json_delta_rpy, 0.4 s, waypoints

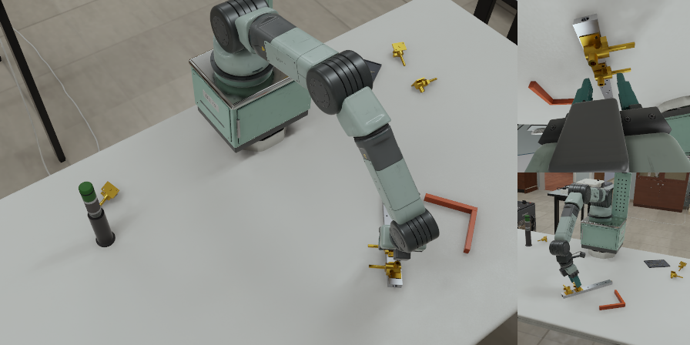R 544 24 64, -31 25 -92, -63 -77 0, 47. Camera 962 -648 1276, -50 35 -79, 57 82 0

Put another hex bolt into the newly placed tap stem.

{"arm": {"position": {"x": 2.9, "y": -2.5, "z": 8.0}, "rotation": {"roll": 0.0, "pitch": 0.1, "yaw": 0.0}}}
